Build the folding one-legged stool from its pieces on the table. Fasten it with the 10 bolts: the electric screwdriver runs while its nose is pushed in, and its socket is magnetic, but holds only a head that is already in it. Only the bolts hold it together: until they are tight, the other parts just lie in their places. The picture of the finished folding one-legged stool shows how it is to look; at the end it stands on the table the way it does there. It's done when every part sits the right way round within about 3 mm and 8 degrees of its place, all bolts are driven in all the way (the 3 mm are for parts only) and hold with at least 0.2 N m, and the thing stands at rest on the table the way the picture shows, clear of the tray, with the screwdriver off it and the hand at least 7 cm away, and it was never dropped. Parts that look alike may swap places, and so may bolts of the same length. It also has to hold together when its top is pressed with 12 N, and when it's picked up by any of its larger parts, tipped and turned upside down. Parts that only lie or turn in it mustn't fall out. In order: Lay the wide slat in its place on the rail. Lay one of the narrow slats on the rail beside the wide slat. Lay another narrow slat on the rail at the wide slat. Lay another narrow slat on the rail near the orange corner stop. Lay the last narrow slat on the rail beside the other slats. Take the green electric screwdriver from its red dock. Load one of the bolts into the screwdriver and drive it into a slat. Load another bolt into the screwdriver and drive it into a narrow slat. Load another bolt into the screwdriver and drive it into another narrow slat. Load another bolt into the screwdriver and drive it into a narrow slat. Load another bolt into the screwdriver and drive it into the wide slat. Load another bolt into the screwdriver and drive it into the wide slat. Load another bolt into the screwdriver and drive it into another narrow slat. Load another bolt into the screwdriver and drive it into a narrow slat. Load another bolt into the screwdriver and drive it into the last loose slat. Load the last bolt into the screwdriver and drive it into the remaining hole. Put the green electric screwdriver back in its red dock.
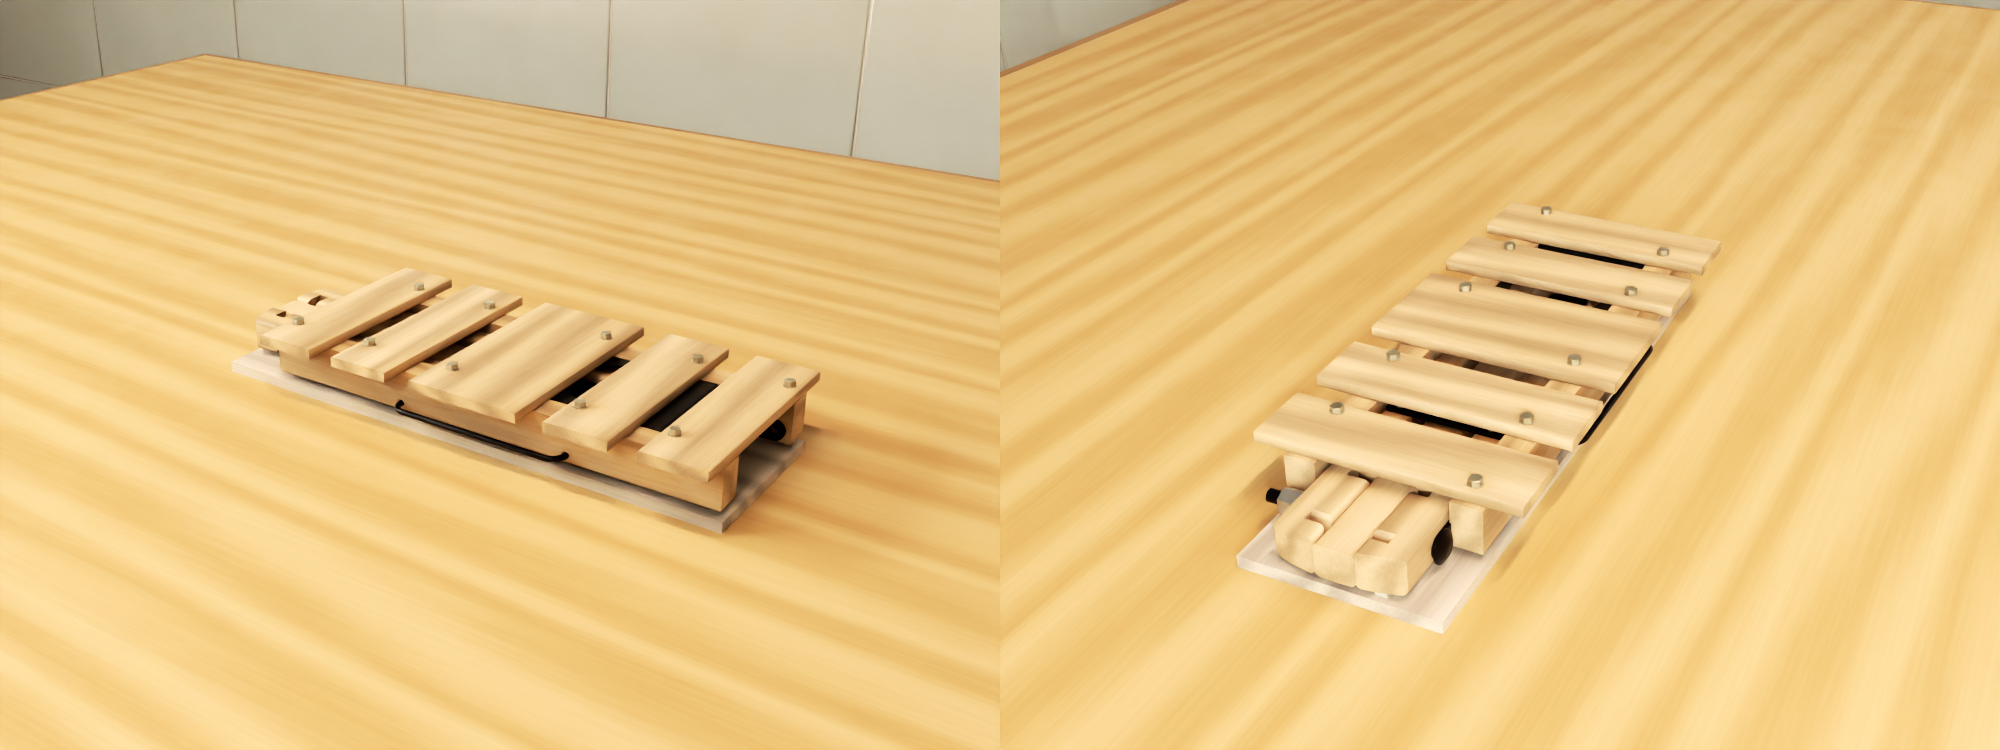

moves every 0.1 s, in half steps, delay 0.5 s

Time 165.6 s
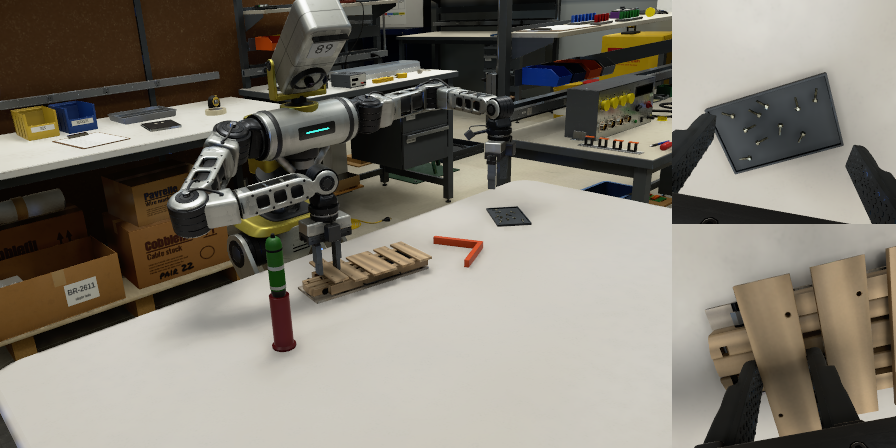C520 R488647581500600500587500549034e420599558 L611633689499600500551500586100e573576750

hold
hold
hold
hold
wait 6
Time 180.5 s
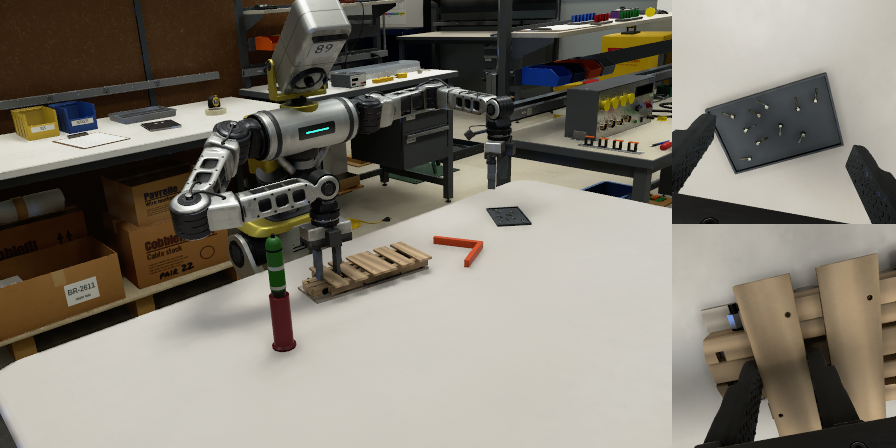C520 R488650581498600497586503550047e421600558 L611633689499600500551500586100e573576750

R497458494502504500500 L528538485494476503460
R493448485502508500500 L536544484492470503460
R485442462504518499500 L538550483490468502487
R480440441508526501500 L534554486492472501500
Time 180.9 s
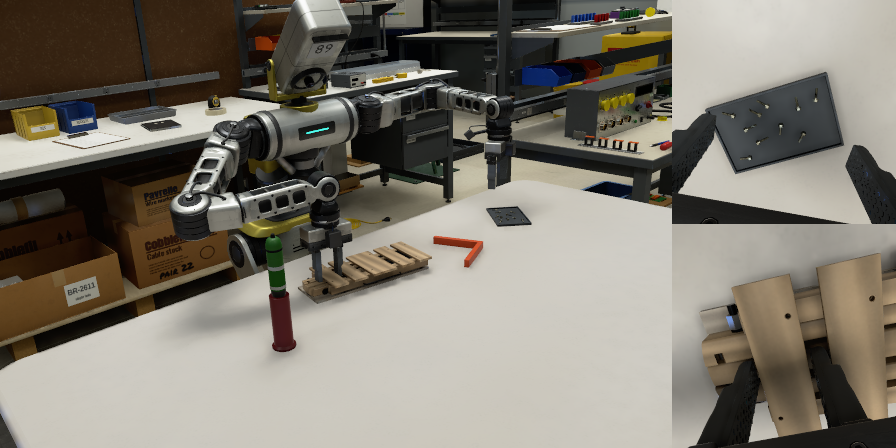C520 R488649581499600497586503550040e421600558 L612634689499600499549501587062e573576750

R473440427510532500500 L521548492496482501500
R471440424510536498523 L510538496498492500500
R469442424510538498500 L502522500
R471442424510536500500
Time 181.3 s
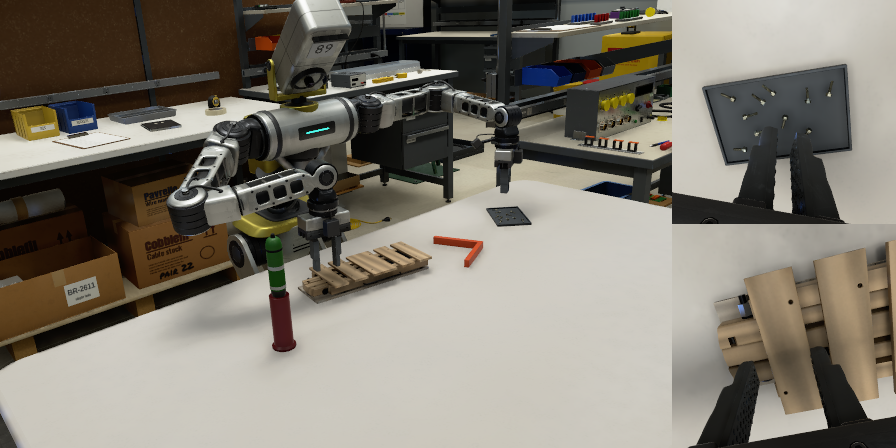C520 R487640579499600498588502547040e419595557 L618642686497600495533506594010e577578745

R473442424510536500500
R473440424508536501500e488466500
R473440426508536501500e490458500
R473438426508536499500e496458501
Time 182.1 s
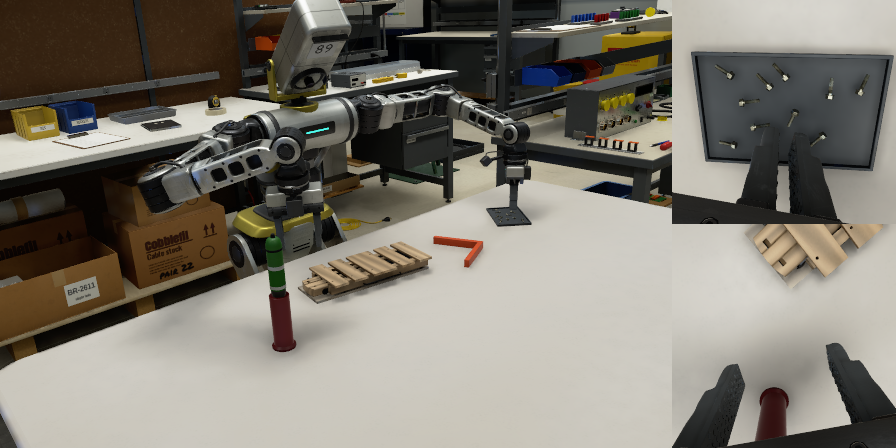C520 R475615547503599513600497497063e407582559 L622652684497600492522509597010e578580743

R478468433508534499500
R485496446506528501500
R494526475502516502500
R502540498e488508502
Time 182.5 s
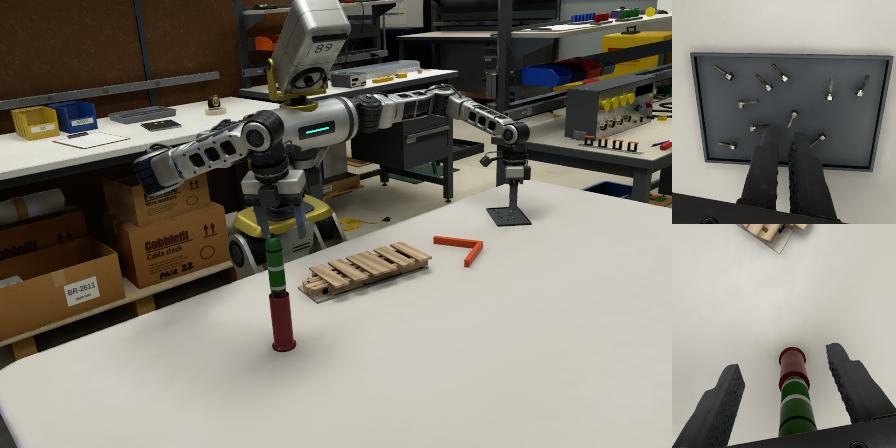C520 R469602531508598519595498470063e409572558 L622652684498600492522509597010e578579743

R503528506
hold
hold
hold
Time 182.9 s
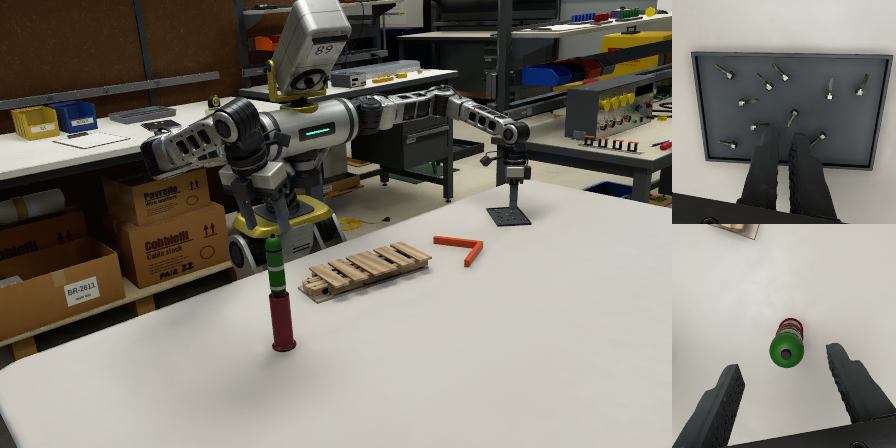C520 R465597518513597522586500449063e413568558 L622651684498600492522509597010e578580743

hold
hold
hold
hold
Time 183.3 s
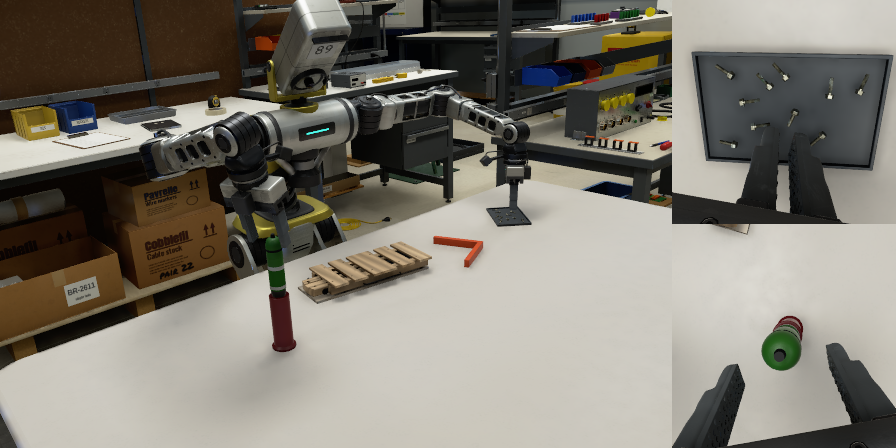C520 R465602519513597522586500449063e411569558 L622651684497600492522509597010e578580743

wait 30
R502508502 L500506500
R505520505 L498514502
R506536509 L496522503
R506546513 L496522501
R508550513 L498518500
R506548511 L500512502
R506540509 L500508502
R505528505
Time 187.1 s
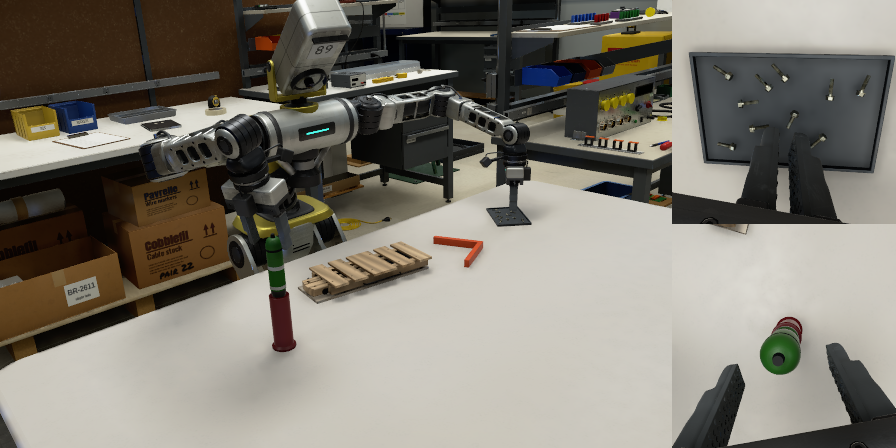C520 R466605519513597522586500449063e410570558 L622653685497600492522509597010e579580743

R503516504 L500502500
R500508502
hold
hold
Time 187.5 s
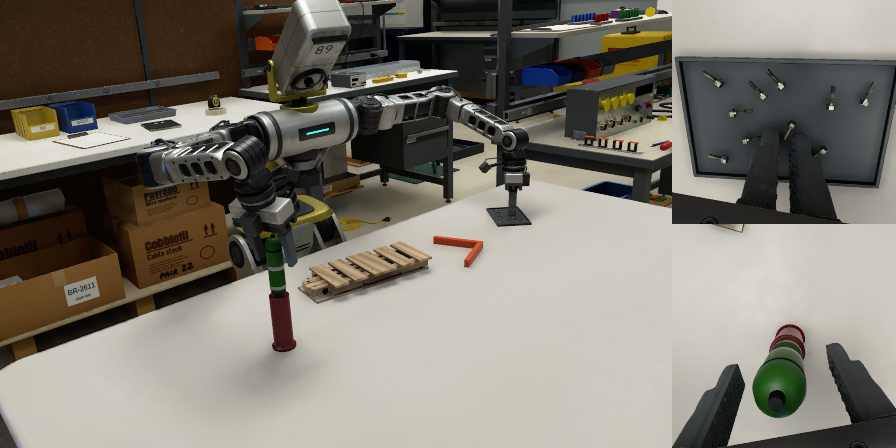C520 R468616522513597522586500449063e408574558 L621657685498600492522509597010e579580743

R500500500500500500460 L500502500500500500490
R500500500500500500460
R500500500500500500460 L497502496498500500500
R502500498500500500490 L500502498
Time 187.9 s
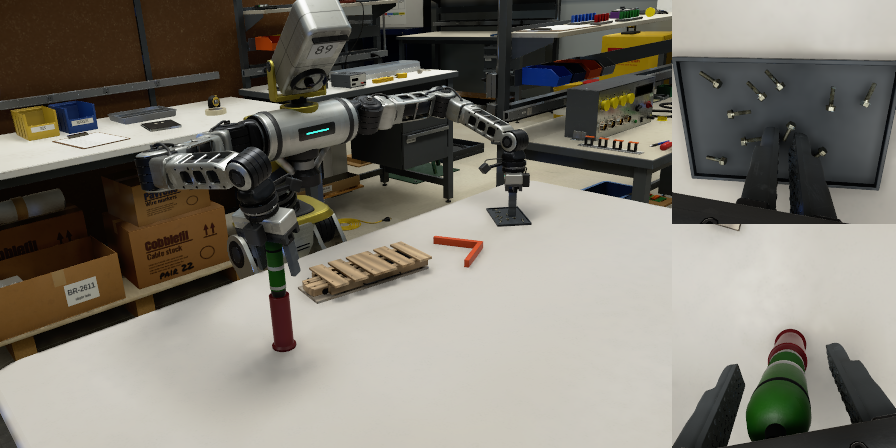C520 R468618523513597522586500449063e408575558 L621657685498600492522509597010e579580743

R502500498500500500490
R502500498500500498490
hold
hold
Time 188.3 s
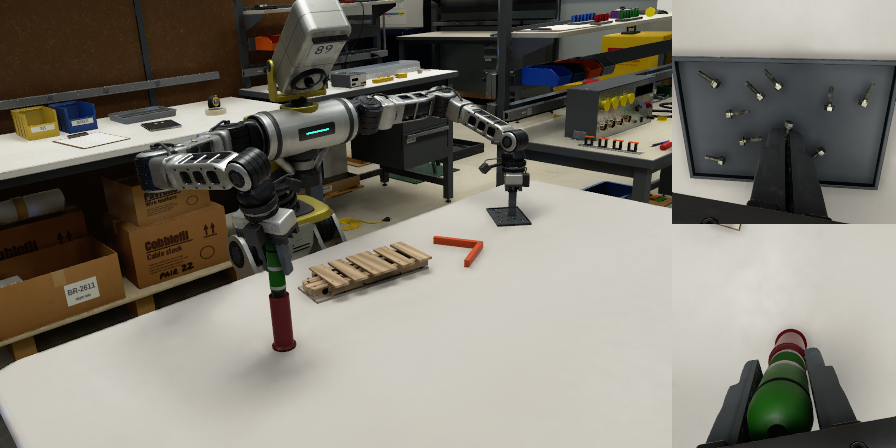C520 R468618523513597522586500449031e408575559 L621657685498600492522509597002e579580743

hold
hold
hold
hold
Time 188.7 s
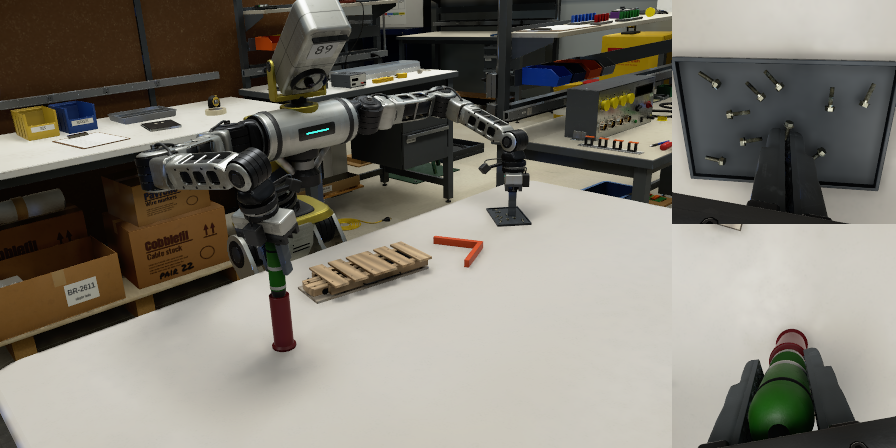C520 R468618523513597522586500449031e408575558 L621657685498600492522509597002e579580743

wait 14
R502486500 L497486496500500502500
R500464500 L493466495501500504500
R500436500 L475458486502498512500
R500418500 L449464474504498524500
R500410500 L431478465506498534500
R500410500 L427486466506496535500
R500414502e520456501 L425488466506496537500
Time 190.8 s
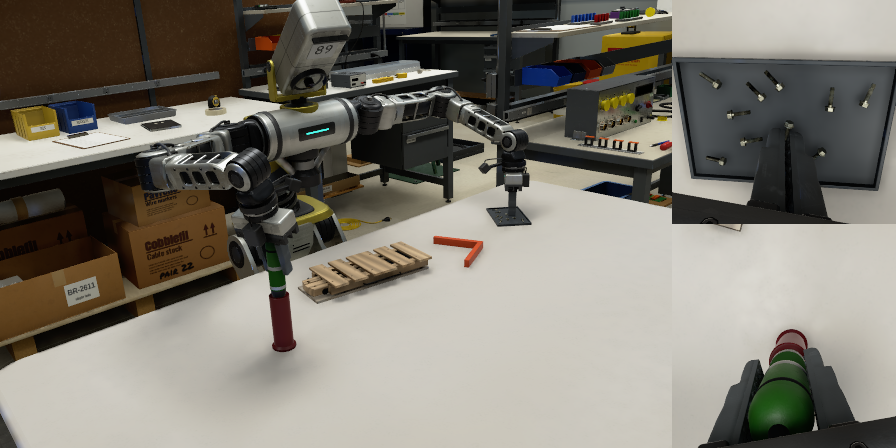C520 R468615523513597522586500449031e408574558 L621654684496600492522509597002e579580743

R500422502e519448505 L423488463504496538500
R502436502e515452507 L424488462504496538500e517506469
R503450508 L424488462506498537500
R517464528500496500500e503472506 L426486462506498535500
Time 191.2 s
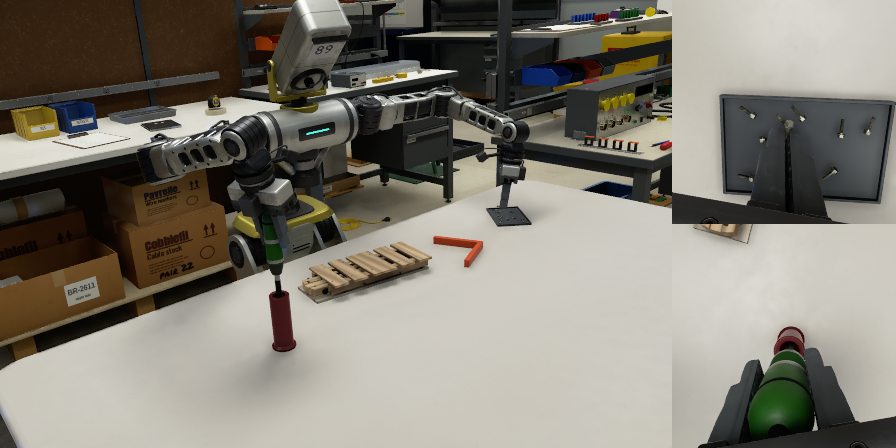C520 R468597523514597522586500448031e411568558 L608648678476597495518509598002e581581739

R532478553500494500500 L426488462506496535500
R543488574500492500500e493486507 L426484462506496537500
R547494583500490500500 L427484464506496537500
R550496589500490500500 L427484466506496537500
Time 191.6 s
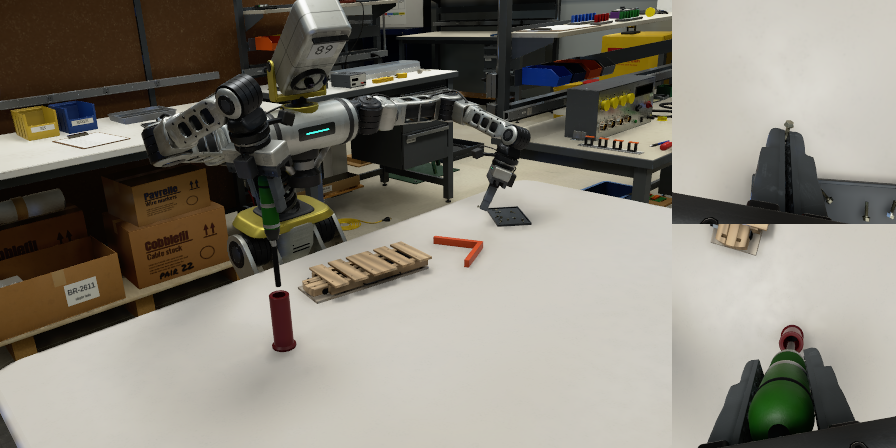C520 R468583523514597522586500449031e415559559 L592645670451587498513510599002e584583733

R552498590500490500500 L427484464504496536500
R554500590502490500500 L426484462504498536500
R554500590502490500500e524484498 L428484462506498535500
R556502588500490500500 L431484463506496537500
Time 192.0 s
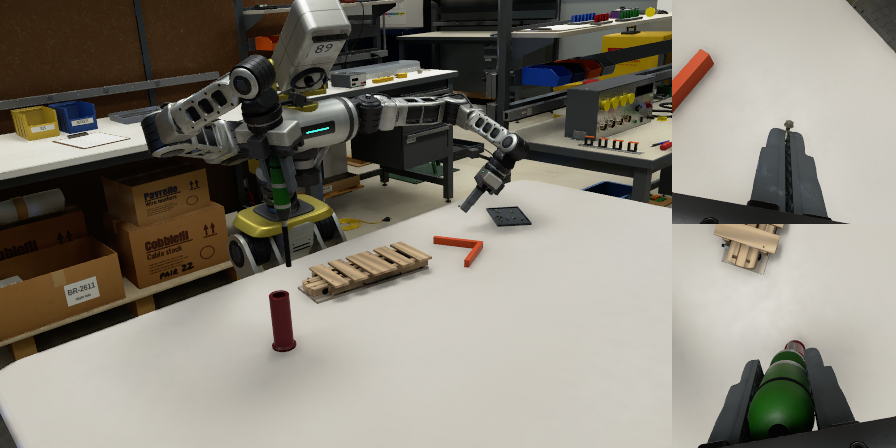C520 R476581537512597522589500454031e414556560 L576642662429571501509507599002e587586726

R556502588500490500500 L431482463506496537500
R556504588502490500500 L433484463506496534500
R554504590502490498500e545480504 L437484462505496532500
R552502590500488498500 L450486470502496526500e501518473
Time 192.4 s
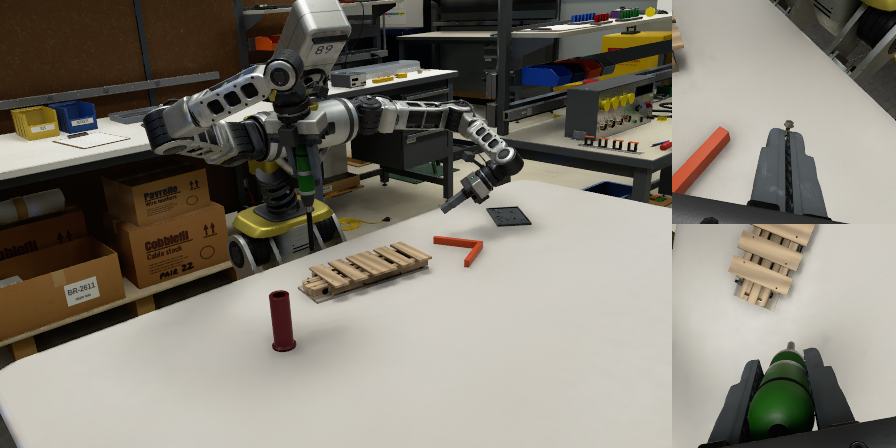C520 R488581556510597524592500460031e417554560 L560639654413550502505505600002e589590719

R552498590500488500500 L466490481501498518500
R552498590500490500500 L482494489502498510500
R552502590500490500500
R549502587500490498500
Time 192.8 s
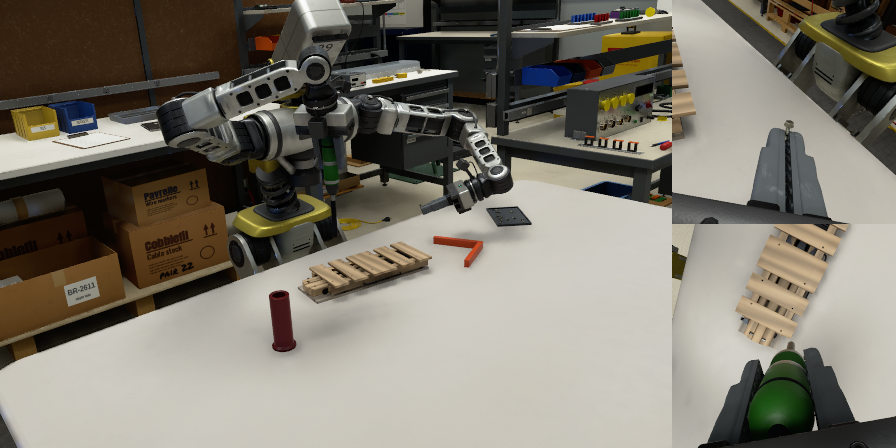C520 R499582575508597524594500467031e426550560 L546635646404526501502501600002e589596713

R549504583502490498500
R551504585502490500500
R553502586500490500500
R554500588500490500500
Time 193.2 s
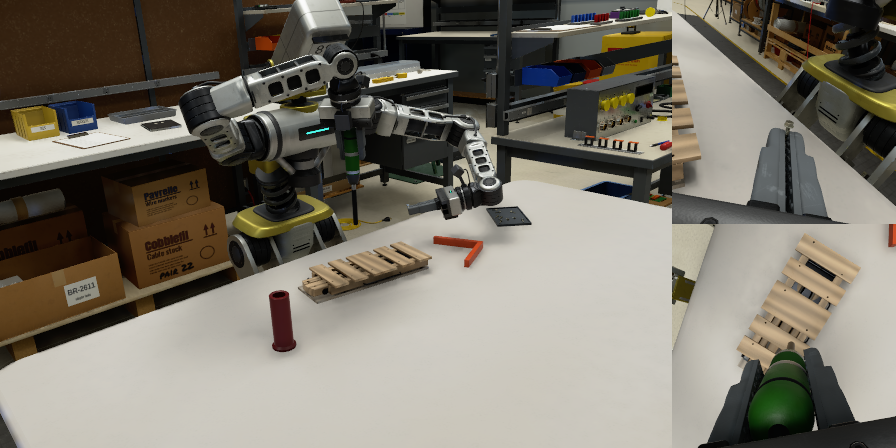C520 R511582595506597524597500475031e440546562 L541634643401517500500500600002e589598710

R554500588500490498500
R551500587500490500500
R551500585500490500500
R548502581502490498500e562492556
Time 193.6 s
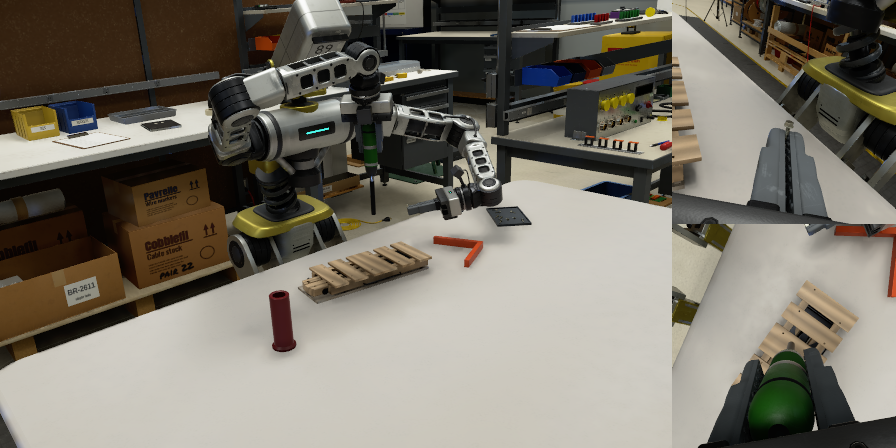C520 R520583610505597525598500482031e455543568 L541634643402517500500500600002e589598710

R545508573502492498500
R531518551500494500500
R517528528
R506522509
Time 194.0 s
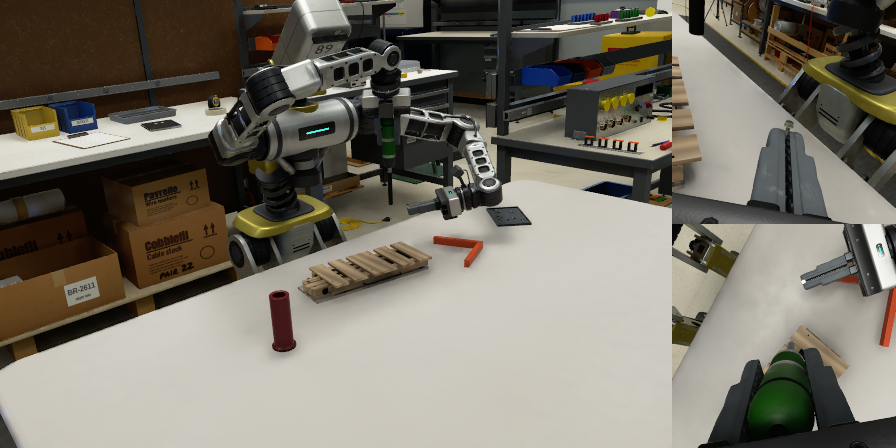C520 R532584629502597525599500489031e472541578 L541634643402517500500500600002e589598710

hold
R500500500
hold
hold
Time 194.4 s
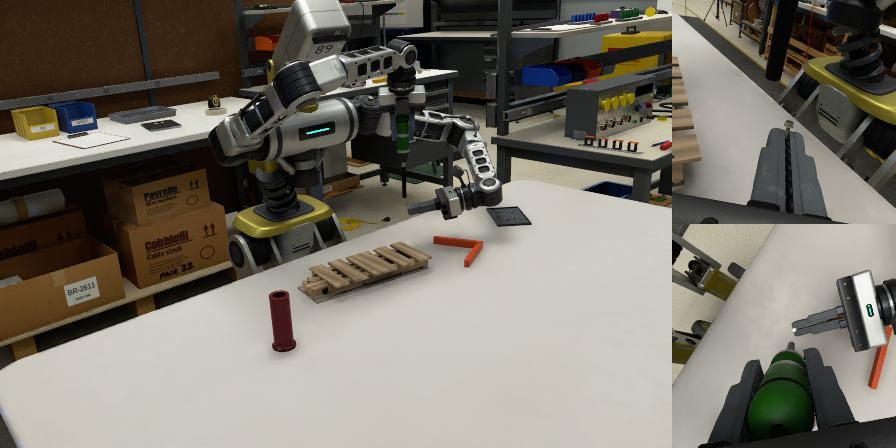C520 R540587643501597525600500495031e481542586 L541634643402517500500500600002e589598710

hold
hold
hold
hold
hold
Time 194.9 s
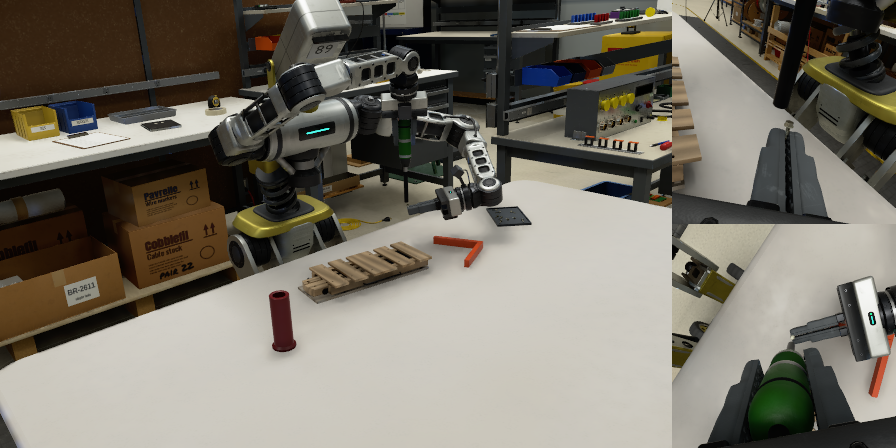C520 R540589643501597526600500495031e482542586 L541634643402517500500500600002e589598710

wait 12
L498500500500500502500
L498500500500500510500
R502498500 L498502500499500516500
L498502498499500516500
L498500498500500512500
L498500500
hold
hold
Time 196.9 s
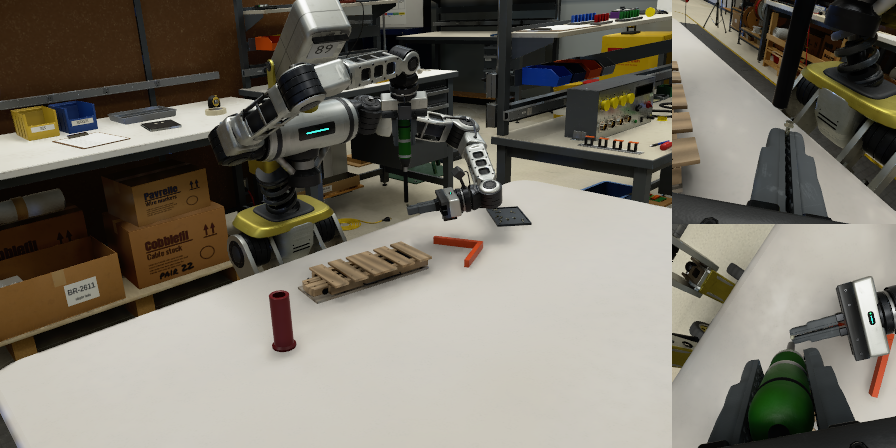C520 R540589643501597526600500495031e482542586 L541634643401511500500500600002e589599709

hold
hold
hold
hold
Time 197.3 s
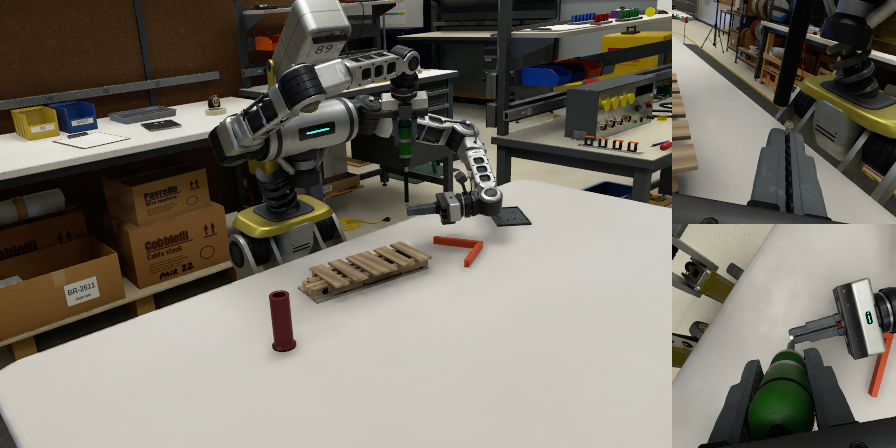C520 R540589643501597526600500495031e482542586 L540634643400506500500500600002e589601708

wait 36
R500500502
R501502506
R504506510
R504508510
R501508508
hold
R500502502
R500502500
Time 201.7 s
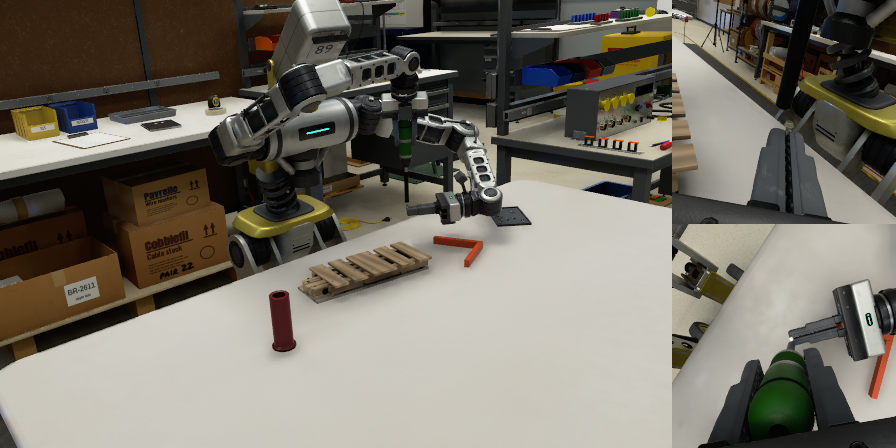C520 R541590645501597526600500495031e482542587 L540634643400506500500500600002e589601708

R500502500
R500502498
R500502500
hold
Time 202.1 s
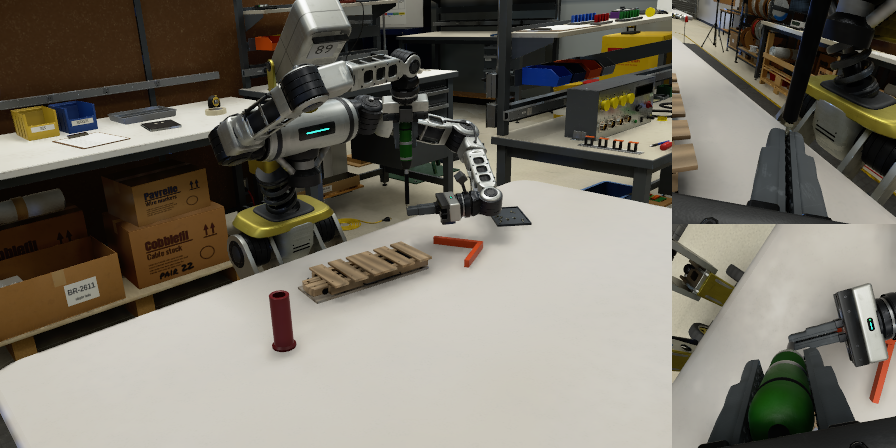C520 R541591645501597526600500495031e483543587 L540634643400506500500500600002e589601708

R500500500
L500498500
hold
hold
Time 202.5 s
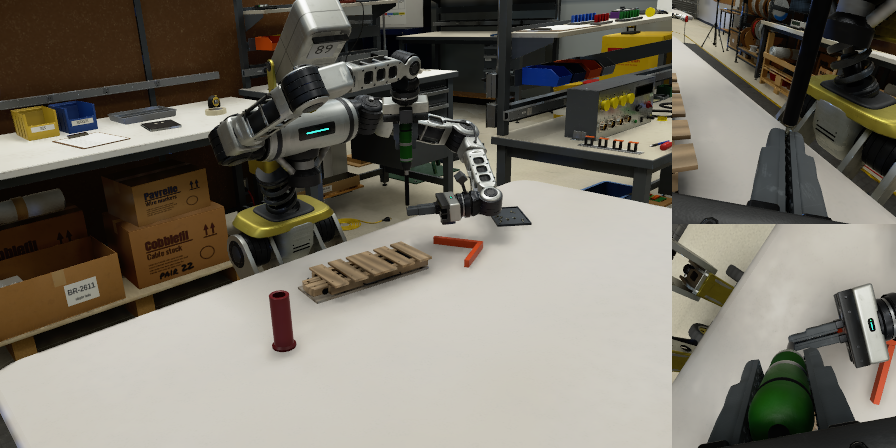C520 R541592645501597526600500495031e483543587 L540634643400506500500500600002e589601708

hold
hold
hold
hold
L500498500500500502500
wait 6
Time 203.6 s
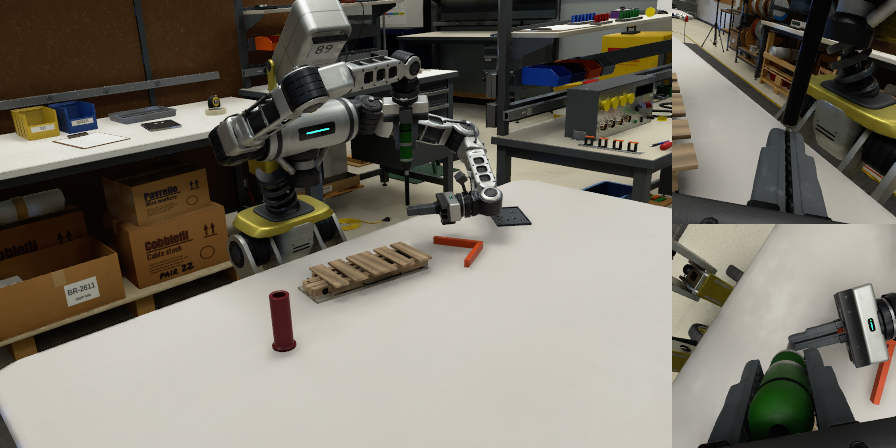C520 R541592645501597526600500495031e483543587 L540634643400505500500500600002e589601708

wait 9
R498502500
R496502501
R496502501500510500500
R498502500500526500500
R502502500500536500500
R506500499500538502500
R508500499500540502500
R506502499500540500500e487476508
R506500499500540500500
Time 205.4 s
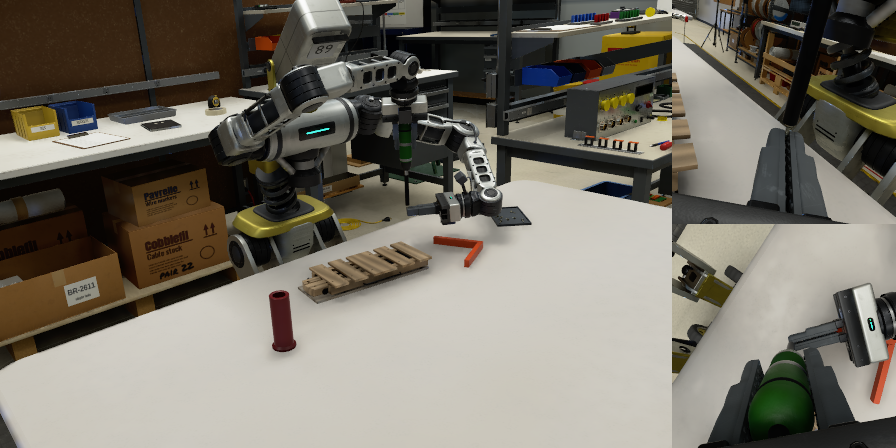C520 R541592645504597526599499489031e482542586 L540634643400506500500500600002e589601708

R504498499500538500500
R504500499500538498500
R502500498500538498500
R504498497500540498500
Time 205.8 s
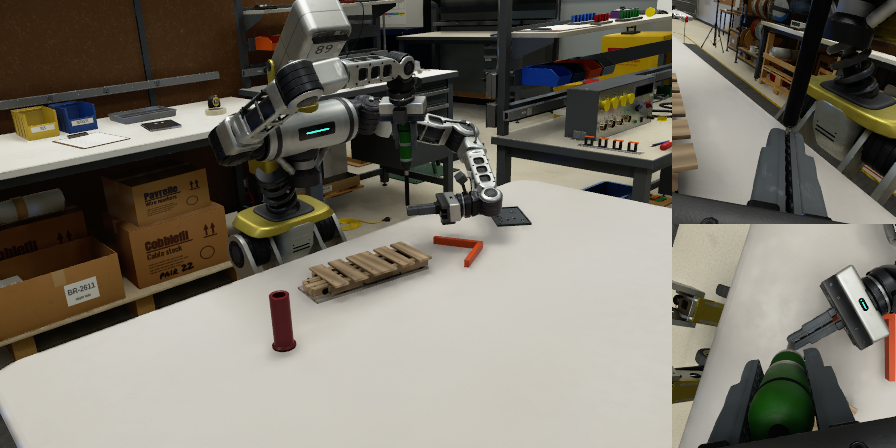C520 R542592645510597524592500461031e479538587 L540634643400505500500500600002e589601708

R504500497500540498500
R504498497500538498500
R502498498500538498500
R502498498500540498500e488470524
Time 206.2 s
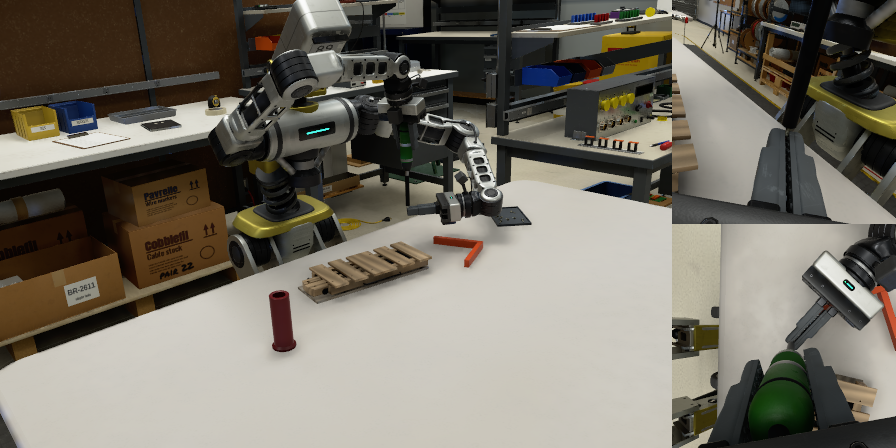C520 R543592645516597520578500437031e477534589 L541634643400505500500500600001e589601708

R502498498498540500500
R502498498500538500500e495482519
R499500496500538498500e499498504
R499500496500524498500e505510493
